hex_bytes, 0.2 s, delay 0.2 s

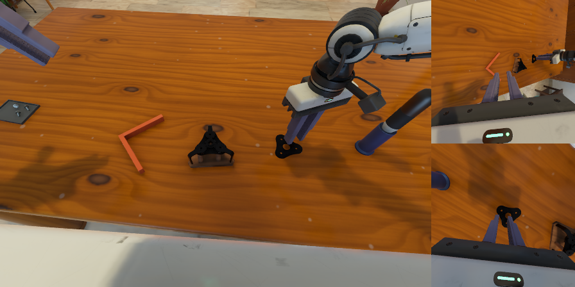R 207 415 292, 0 100 -1, -95 0 -33, 24. L -292 191 311, 53 85 8, 85 -53 -2, 22. Base. Head 4 57. Camera 453, 0 84 55, 100 0 0

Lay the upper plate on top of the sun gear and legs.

7FD80784380B7EC81AD08800800800800800800D4B800800800800800
